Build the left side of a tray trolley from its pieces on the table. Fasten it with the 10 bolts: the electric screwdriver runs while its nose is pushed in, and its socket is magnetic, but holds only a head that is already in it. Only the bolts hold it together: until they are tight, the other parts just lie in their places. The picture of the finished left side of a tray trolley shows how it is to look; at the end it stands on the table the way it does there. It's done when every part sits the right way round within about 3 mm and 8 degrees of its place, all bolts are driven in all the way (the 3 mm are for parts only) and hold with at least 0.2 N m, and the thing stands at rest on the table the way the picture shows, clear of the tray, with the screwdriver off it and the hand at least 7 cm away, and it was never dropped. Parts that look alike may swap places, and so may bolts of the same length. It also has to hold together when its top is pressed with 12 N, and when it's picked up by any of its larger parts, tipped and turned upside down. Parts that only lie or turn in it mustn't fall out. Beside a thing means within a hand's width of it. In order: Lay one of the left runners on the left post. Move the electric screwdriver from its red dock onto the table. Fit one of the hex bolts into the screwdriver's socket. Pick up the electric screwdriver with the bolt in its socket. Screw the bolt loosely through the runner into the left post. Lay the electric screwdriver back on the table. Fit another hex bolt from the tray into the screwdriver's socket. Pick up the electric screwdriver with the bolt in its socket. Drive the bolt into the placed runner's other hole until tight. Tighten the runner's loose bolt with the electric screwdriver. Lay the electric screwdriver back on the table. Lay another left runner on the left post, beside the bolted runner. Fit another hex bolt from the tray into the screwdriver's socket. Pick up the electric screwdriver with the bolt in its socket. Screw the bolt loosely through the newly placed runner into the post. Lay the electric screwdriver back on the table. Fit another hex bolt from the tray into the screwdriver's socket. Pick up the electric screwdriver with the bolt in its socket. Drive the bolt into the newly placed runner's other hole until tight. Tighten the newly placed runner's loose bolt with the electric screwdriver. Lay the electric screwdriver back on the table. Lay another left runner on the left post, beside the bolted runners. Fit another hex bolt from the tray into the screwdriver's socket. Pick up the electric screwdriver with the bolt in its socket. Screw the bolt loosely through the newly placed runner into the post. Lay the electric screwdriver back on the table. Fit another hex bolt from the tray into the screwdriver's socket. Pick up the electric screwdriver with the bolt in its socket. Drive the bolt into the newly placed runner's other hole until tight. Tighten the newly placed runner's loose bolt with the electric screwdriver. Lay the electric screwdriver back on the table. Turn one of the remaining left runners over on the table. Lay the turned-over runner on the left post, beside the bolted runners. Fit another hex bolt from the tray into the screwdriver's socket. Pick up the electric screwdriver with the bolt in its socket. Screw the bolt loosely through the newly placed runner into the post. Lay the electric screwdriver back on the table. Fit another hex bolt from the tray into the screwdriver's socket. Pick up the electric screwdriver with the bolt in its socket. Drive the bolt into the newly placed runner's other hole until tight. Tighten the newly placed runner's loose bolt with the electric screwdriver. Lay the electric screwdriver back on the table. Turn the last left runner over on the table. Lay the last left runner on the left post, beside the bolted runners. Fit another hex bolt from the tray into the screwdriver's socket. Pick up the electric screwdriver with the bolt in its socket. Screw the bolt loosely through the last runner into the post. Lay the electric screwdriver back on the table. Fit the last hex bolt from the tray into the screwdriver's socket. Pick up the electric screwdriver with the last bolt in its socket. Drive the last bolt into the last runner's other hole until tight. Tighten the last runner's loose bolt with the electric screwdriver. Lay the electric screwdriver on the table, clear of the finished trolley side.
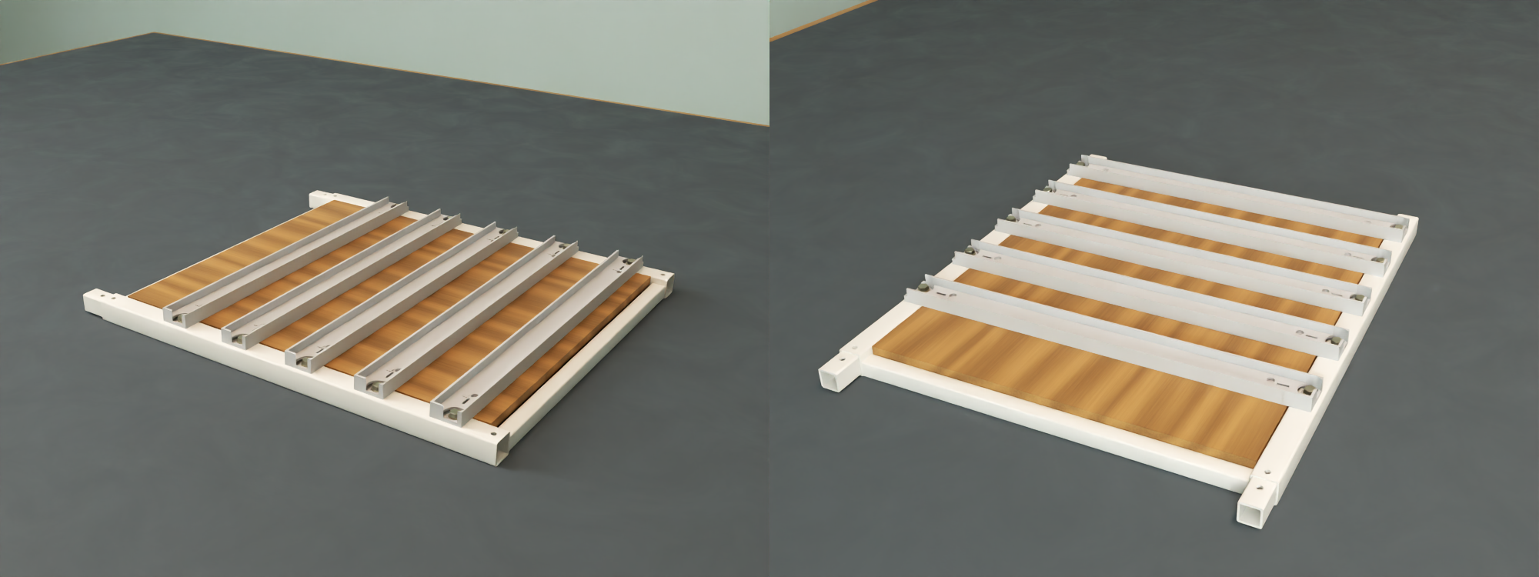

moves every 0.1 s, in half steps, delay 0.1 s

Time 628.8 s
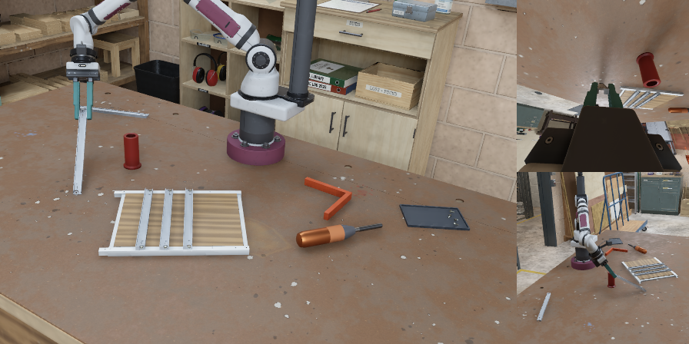C527 R391643587507589456599500515019

R498570528557500509500
R500500500500500500500
hold
hold
hold
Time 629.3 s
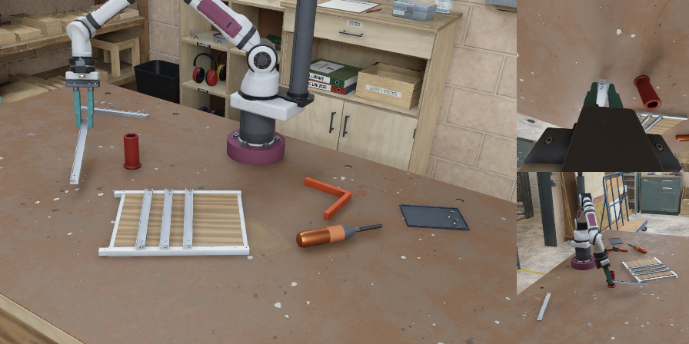C527 R391648590504596471599500515019

hold
hold
hold
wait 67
R500504500
R500512500
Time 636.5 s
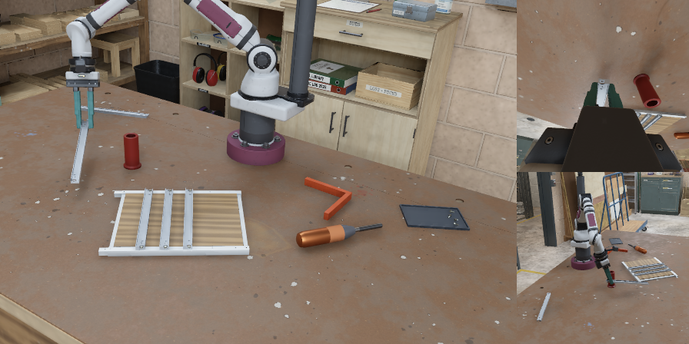C527 R391649590505595471599500515019

R500518500
R500524500
R500526500
R500526500
R500524500
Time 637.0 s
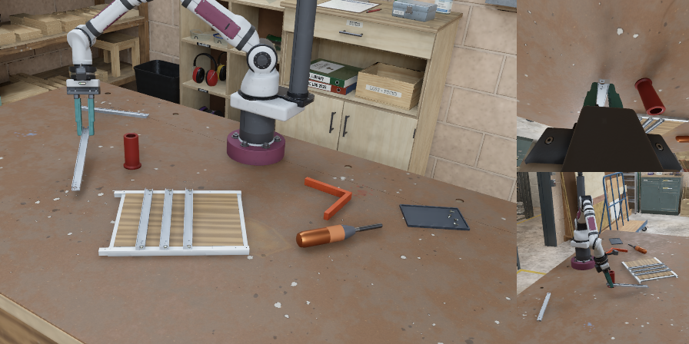C527 R391655590505595471599500515019

R500522500501500501500
R500522503507500501500
R500524503513500501500
R499524504516500504500
R499524504516500504500
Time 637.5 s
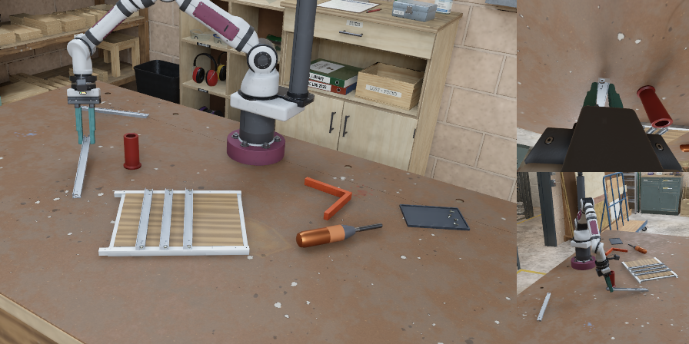C527 R391661590504597478599500515019

R499524504516500504500
R499522504514500502500
R500520503514500502500
R500518503514500502500
R500518503511500502500
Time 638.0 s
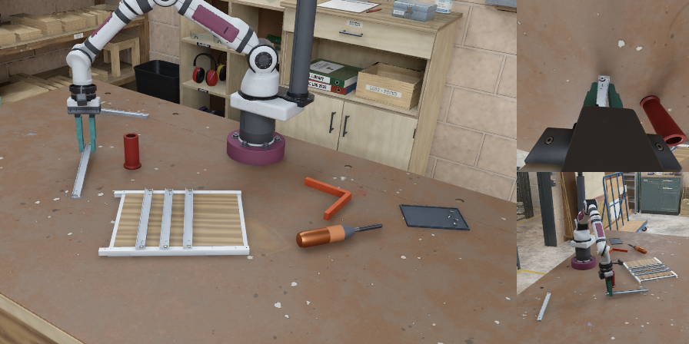C527 R391667591502600491599500515019

R500516503511500502500
R500514503510500501500
R499512501509500503500
R499510501507500501500
R500506503
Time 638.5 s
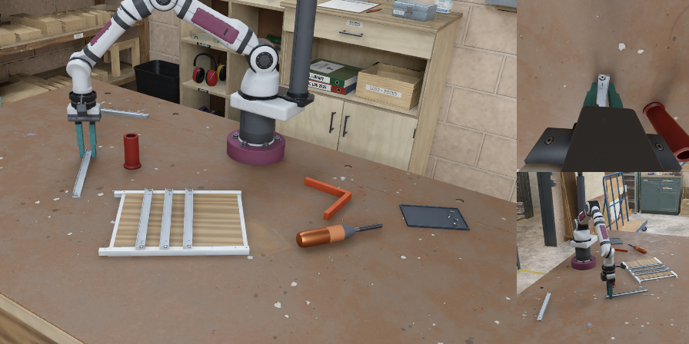C527 R390671592500600499599500515019

hold
R500502500500500500517
hold
hold
hold
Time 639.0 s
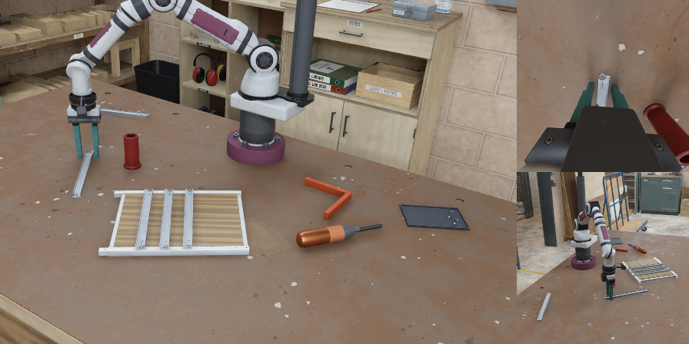C527 R390671592500600500599500515036

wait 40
R500500500
R500492500
R501480499
R504468481
R506460462501500501508
R510460433
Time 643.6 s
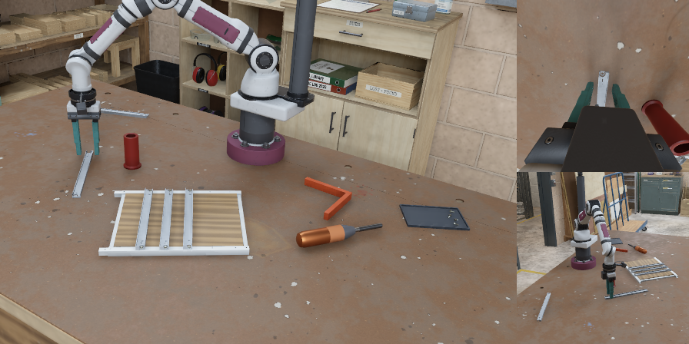C527 R391666589500600500599500515036

R512466410
R514468403
R514466406
R513472419
R509484437
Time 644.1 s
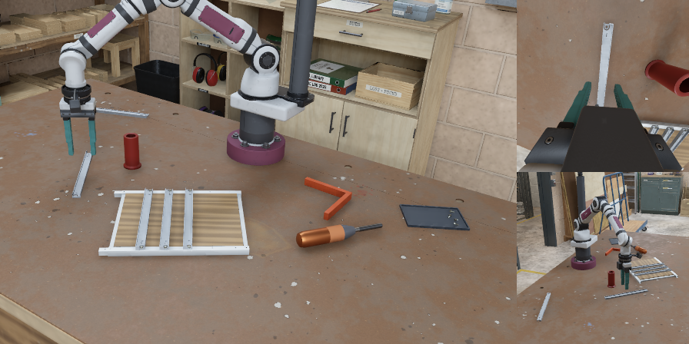C527 R394656566499600501599501515044

R506500462
R502512483
R500512497
hold
R500500500500500500500
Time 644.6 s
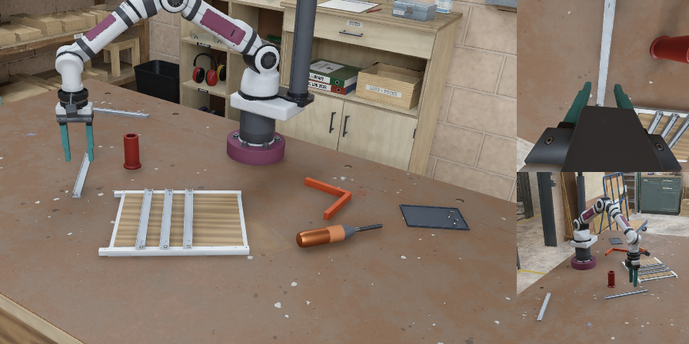C527 R396657560500600501599500515044

hold
R500500500
hold
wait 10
R500506500500500500490
R500518500
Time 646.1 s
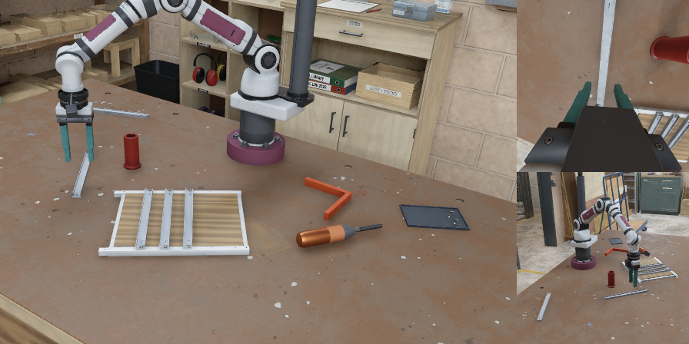C527 R396657559500600501599500515044

R500528500
R500536500
R500540500
R500538500
R500532500
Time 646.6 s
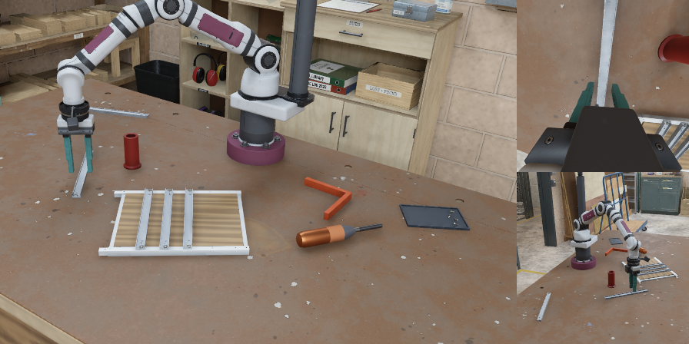C527 R396667560500600501599500515034

R500524500
R500516500
R499508499
R500504500
hold
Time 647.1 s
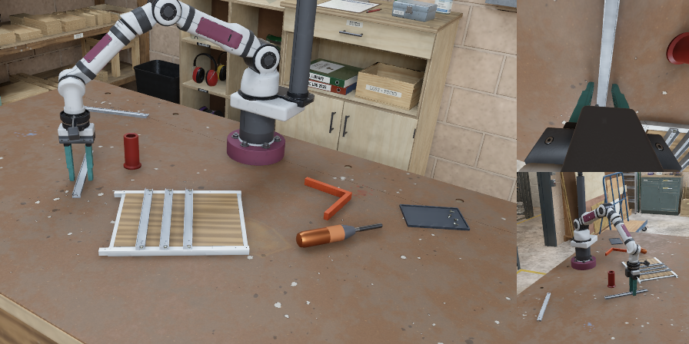C527 R396671559500600501599500515034

R500500500
hold
R500500500500500500466
hold
hold
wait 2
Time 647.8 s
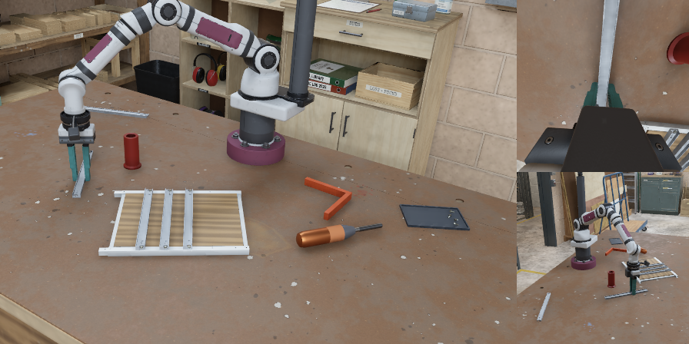C527 R396671559500600501599500515018

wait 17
R500498500
R500490500
R501480499500498500500
R512468490500488500500
R526464481500474500500
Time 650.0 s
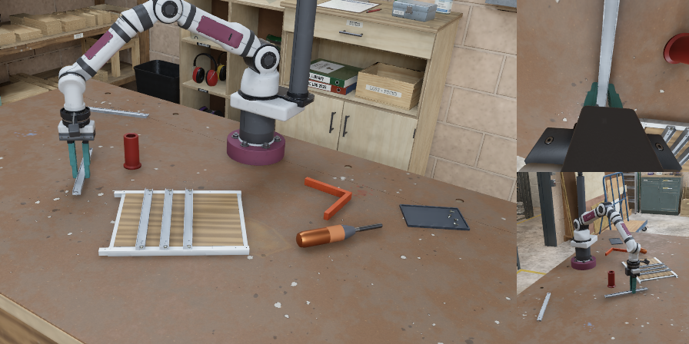C527 R397667559499600500598501519018

R541472470501458499500
R551484463501446499500
R557490463500442497500
R558494464500442497500
R557496465500442497500
